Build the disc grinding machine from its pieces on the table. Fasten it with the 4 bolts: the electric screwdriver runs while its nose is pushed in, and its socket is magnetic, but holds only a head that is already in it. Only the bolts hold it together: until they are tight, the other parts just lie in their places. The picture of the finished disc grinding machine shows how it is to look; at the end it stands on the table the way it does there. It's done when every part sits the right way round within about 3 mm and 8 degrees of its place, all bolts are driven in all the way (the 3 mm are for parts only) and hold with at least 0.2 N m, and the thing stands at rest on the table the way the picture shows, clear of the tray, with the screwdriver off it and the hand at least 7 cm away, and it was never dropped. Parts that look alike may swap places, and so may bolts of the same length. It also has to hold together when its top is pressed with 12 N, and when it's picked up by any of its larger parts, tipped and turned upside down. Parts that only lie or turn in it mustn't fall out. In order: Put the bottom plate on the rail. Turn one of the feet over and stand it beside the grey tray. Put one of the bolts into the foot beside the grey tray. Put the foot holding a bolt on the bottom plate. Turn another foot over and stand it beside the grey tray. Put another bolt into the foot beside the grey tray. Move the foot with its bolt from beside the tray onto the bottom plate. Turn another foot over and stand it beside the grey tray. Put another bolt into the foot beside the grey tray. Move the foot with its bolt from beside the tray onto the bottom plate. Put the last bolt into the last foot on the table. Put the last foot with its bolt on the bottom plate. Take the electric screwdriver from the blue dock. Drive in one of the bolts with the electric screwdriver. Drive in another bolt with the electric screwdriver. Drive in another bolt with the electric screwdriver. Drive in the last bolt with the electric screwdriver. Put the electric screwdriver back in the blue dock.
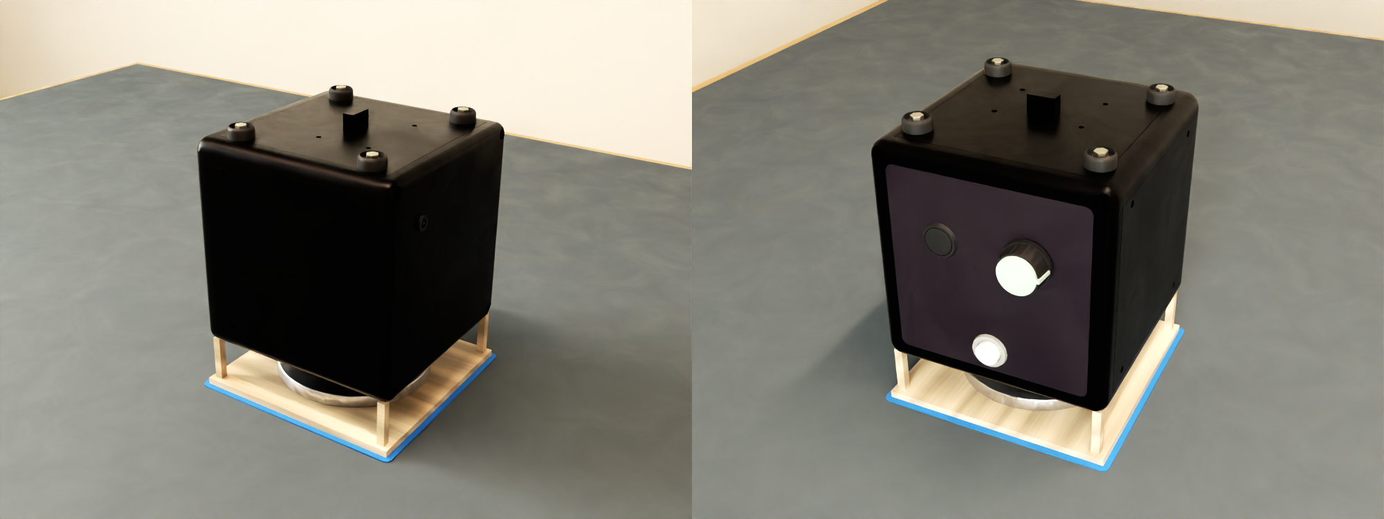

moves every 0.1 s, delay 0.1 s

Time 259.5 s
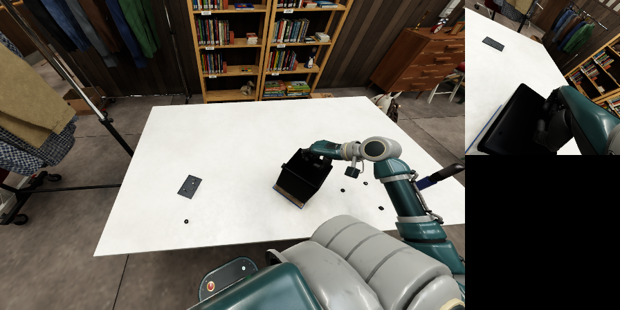C552 R579626340494599510430489571009t517529607i517564608m506544574r490540566l479539559e606601241 E477552

hold
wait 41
Rt500498500i500502500
R494498505500499499500t500495500i500505500
R488497513501498498500
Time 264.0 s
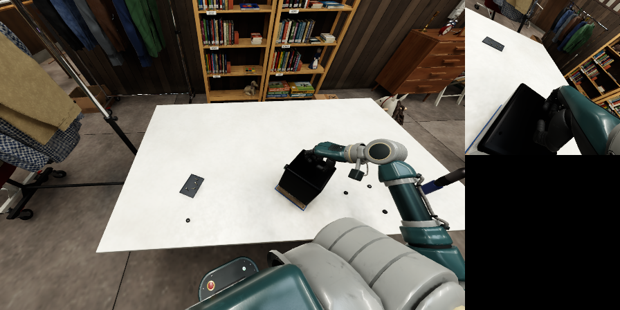C552 R581626339495599510431489572011t517528607i517565608m506544574r490540566l479539559e606601240 E478552

R478495524503497497500
R470493532504495496500
R463492534505494495500
R459492532506494494500
